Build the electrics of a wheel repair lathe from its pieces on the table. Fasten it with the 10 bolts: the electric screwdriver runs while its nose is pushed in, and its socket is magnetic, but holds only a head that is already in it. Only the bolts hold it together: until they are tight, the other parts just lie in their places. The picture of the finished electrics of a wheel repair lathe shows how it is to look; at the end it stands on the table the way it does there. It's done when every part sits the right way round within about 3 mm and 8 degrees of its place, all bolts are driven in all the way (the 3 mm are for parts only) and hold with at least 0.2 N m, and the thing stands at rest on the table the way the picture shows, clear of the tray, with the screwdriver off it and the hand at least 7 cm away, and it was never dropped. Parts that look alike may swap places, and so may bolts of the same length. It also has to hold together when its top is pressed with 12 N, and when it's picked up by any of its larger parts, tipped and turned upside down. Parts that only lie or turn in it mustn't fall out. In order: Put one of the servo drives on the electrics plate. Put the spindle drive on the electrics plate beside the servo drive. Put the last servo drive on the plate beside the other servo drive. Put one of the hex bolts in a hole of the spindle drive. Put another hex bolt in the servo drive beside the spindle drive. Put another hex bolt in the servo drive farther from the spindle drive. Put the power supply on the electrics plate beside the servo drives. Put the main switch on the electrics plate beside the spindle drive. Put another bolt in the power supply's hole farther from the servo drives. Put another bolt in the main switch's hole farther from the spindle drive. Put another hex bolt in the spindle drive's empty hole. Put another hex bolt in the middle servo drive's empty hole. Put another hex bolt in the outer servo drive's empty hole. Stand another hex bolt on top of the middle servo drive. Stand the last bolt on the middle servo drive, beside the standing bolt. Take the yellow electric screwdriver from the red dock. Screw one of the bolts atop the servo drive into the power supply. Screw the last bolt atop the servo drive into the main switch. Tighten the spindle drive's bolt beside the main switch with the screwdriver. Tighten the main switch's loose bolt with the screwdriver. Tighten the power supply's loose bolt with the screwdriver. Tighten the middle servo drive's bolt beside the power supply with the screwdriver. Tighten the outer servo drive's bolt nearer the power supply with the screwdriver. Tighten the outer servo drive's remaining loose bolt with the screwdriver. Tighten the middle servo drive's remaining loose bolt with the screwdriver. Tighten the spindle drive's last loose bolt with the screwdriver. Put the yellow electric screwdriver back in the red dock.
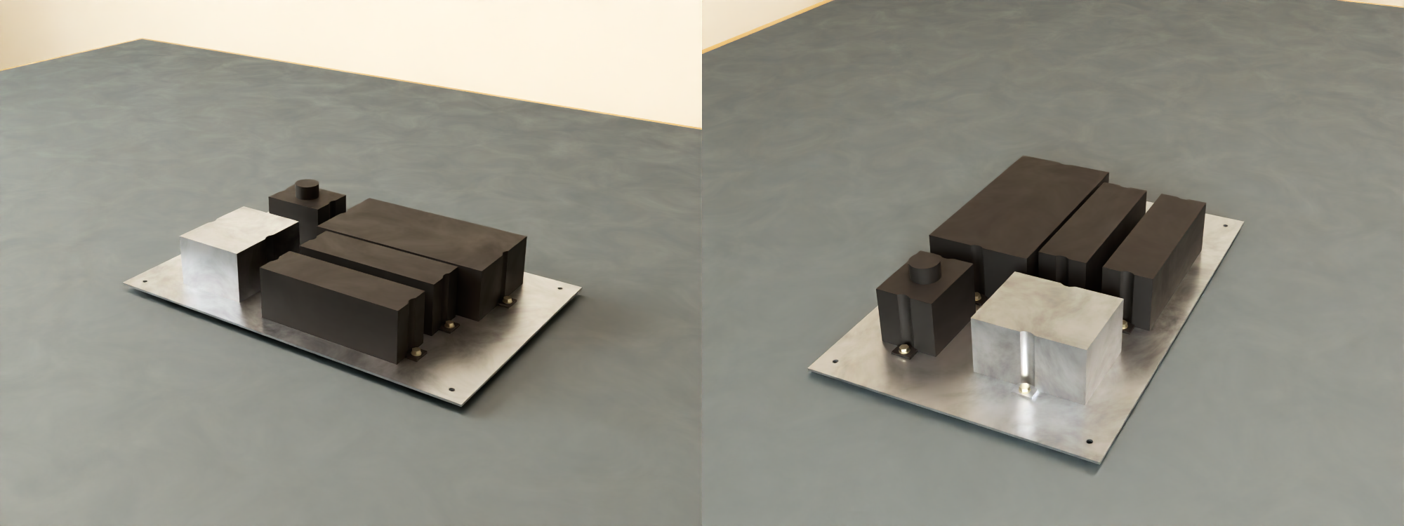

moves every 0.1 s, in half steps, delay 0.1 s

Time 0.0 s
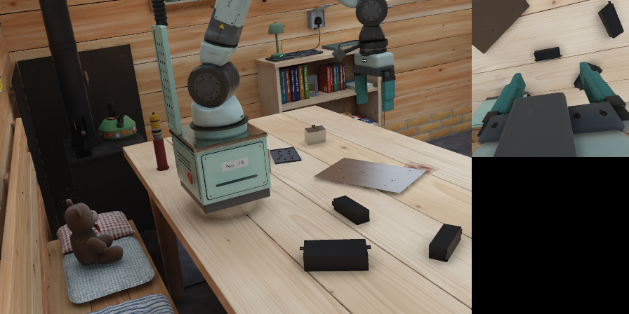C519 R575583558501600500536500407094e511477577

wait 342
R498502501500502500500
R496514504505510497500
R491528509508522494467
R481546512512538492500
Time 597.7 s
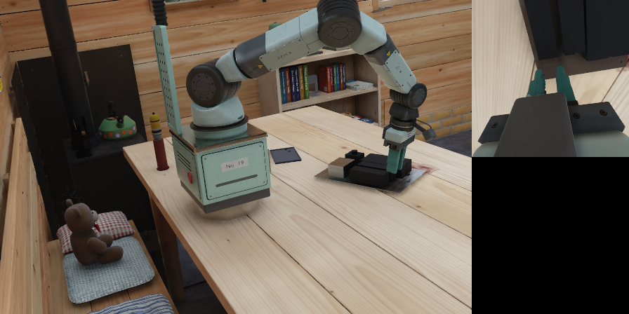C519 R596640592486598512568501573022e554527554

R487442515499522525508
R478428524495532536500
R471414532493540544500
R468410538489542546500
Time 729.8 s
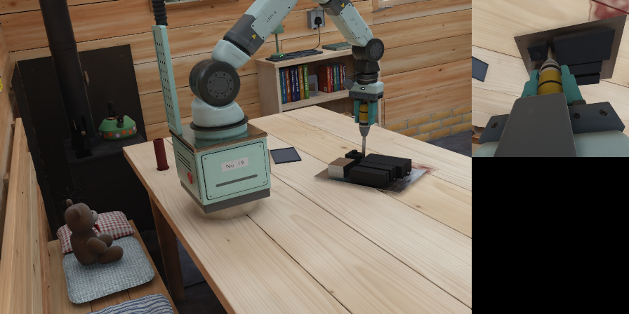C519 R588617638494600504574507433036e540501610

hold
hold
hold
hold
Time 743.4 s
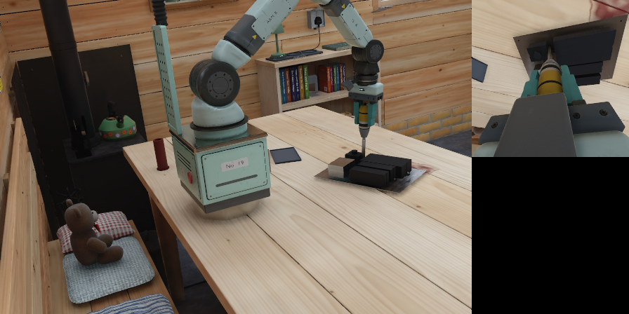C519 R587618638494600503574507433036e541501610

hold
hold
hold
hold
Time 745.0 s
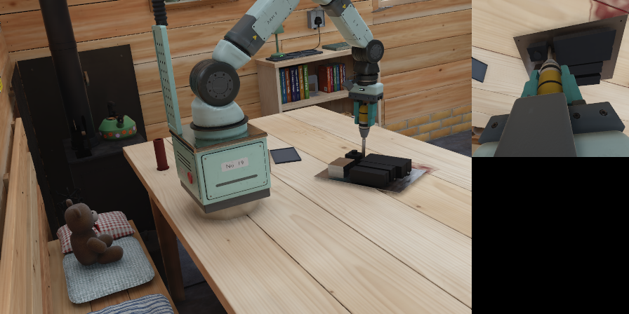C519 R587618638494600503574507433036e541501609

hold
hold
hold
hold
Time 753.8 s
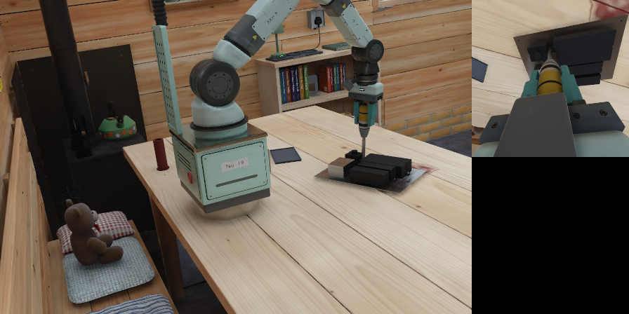C519 R587618638494600504574507433036e541501609

hold
hold
hold
hold
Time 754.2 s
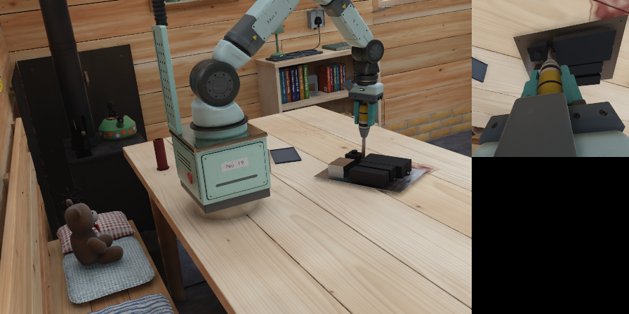C519 R587618638494600504574507433036e541501609

R498506501
R498508501
hold
hold
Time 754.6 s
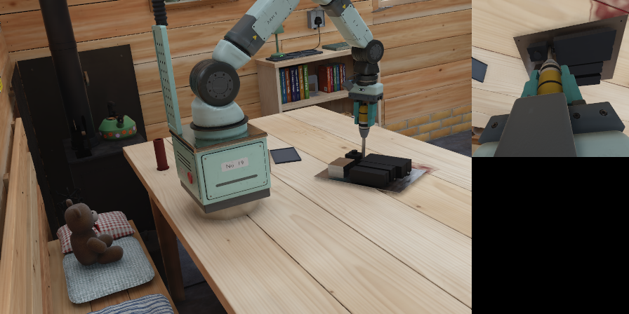C519 R587619638494600504574507433036e541501609

hold
hold
hold
hold
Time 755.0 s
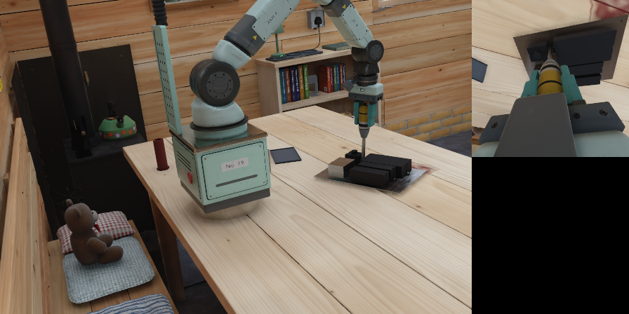C519 R587619638494600504574507433036e541501609

R498508501
hold
hold
hold
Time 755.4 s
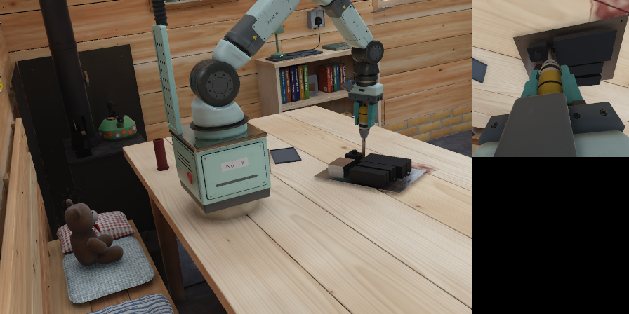C519 R587619638494600503574507433036e541501609

hold
hold
hold
hold
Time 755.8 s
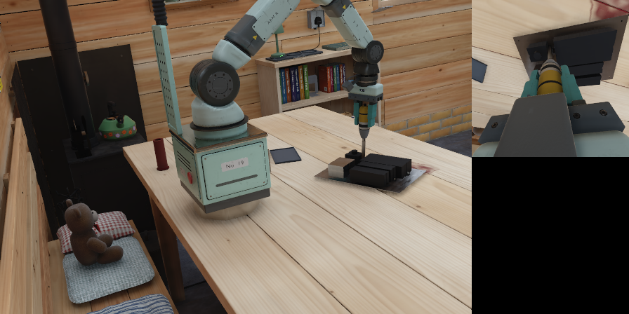C519 R587619638494600504574507433036e542501609

hold
R500508500
hold
hold
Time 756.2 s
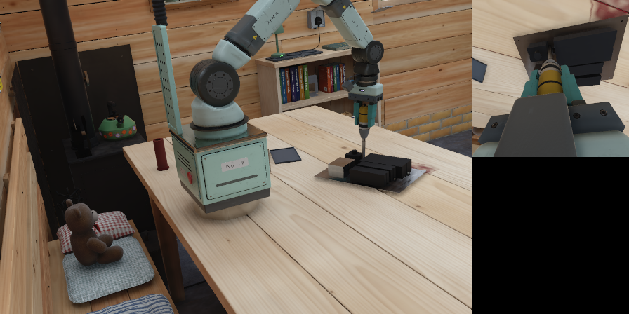C519 R587619638494600503574507433036e542502609

hold
hold
hold
hold
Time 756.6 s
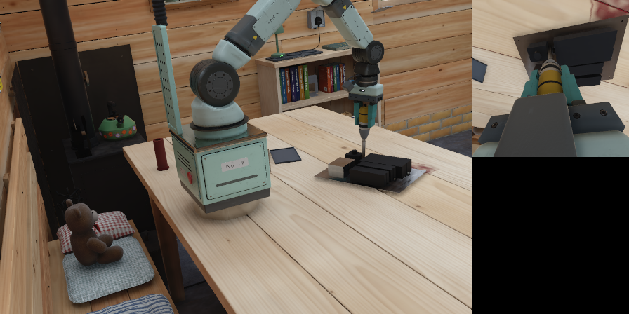C519 R587619638494600504574507433036e542502609

hold
hold
hold
hold
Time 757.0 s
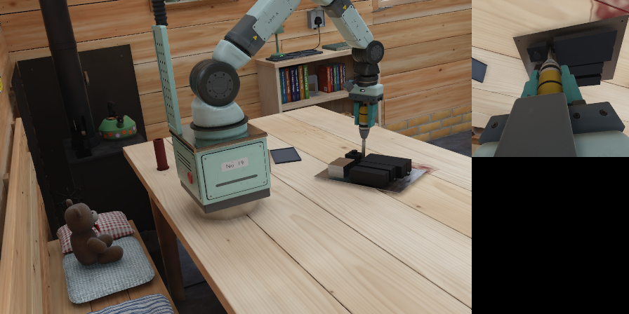C519 R587619638494600504574507433036e542502609

hold
hold
hold
hold
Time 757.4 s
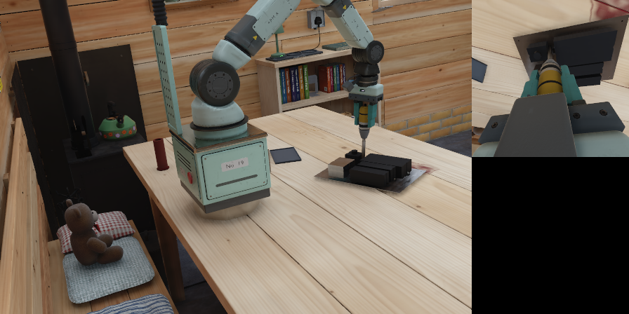C519 R587619638494600504574507433036e542502609

hold
hold
hold
hold
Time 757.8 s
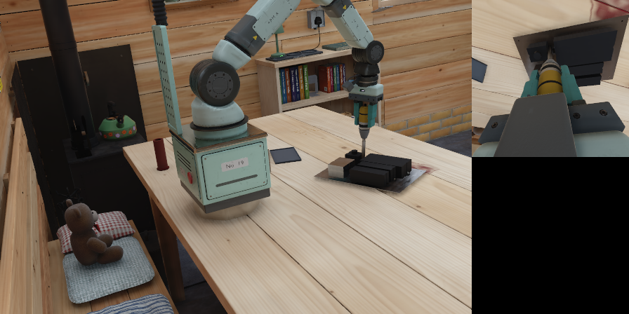C519 R587619638494600504574507433036e542502609

hold
hold
hold
hold
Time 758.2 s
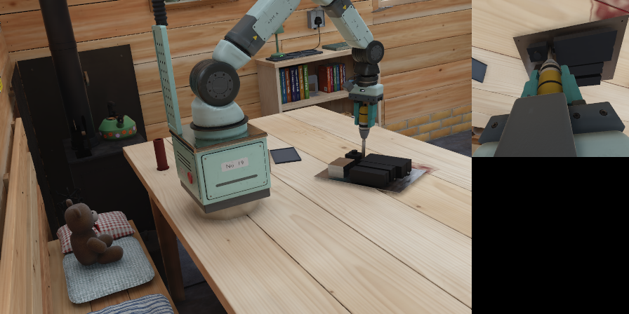C519 R587619638494600504574507433036e542502609

hold
hold
hold
hold
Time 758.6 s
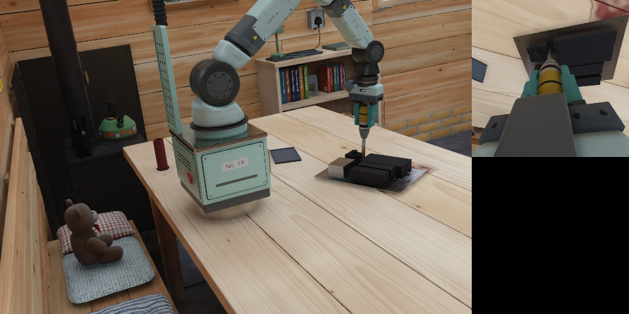C519 R587619638494600504574507433036e542502609

hold
hold
hold
hold
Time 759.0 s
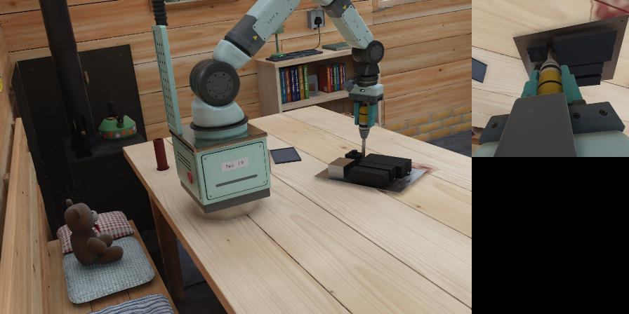C519 R587619638494600504574507433036e542502609

hold
hold
hold
hold
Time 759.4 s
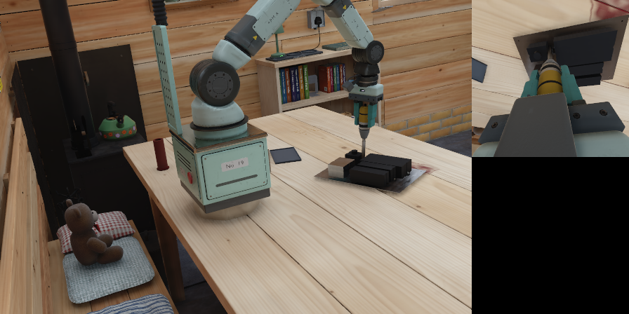C519 R587619638494600504574507433036e542502609

hold
hold
hold
hold
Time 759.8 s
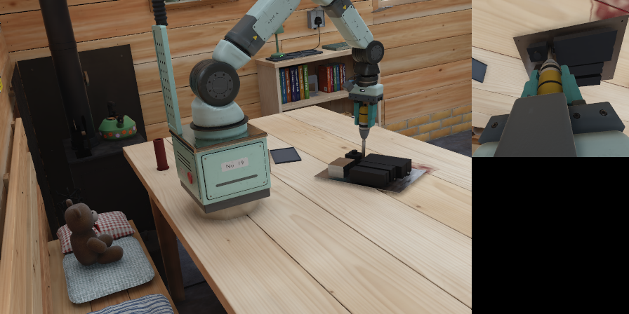C519 R587619638494600504574507433036e542502609

hold
hold
hold
hold
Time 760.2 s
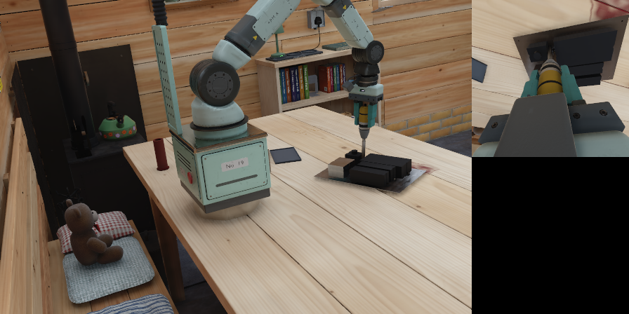C519 R587619638494600504574507433036e542502609

hold
hold
hold
hold
